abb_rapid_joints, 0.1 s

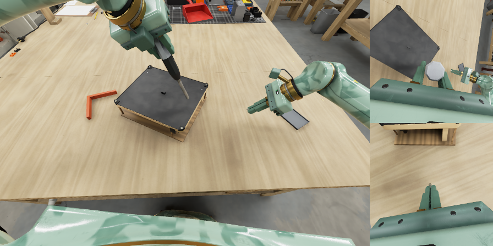R joints 65 52 -59 92 -107 83 -82, 535 -216 846, 5 57 -82, 100 -5 2, 2. L joints 109 41 -78 118 107 -94 116, 524 93 1068, 47 -30 -83, 6 -93 37, 28. Torso joints 254. Base. Camera 173 7 1275, 54 5 -84, 9 -100 0
T_ROB_R: MoveAbsJ [65.3,52.2,-59.3,92.2,-106.5,83.3,-82.2], vmax, fine, tool0;
T_ROB_R: g_MoveTo 1.6;
T_ROB_L: MoveAbsJ [109.2,40.9,-78.0,117.6,107.3,-93.6,115.8], vmax, fine, tool0;
T_ROB_L: g_MoveTo 28.4;
Set_torso [254.0];
Set_base [0.0,0.0,0.0];

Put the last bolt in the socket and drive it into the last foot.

T_ROB_R: MoveAbsJ [59.8,49.1,-55.4,96.4,-102.6,76.0,-76.3], vmax, fine, tool0;
T_ROB_R: g_MoveTo 0.3;
T_ROB_L: MoveAbsJ [103.3,37.0,-76.3,118.1,98.3,-86.2,113.4], vmax, fine, tool0;
T_ROB_L: g_MoveTo 0.0;
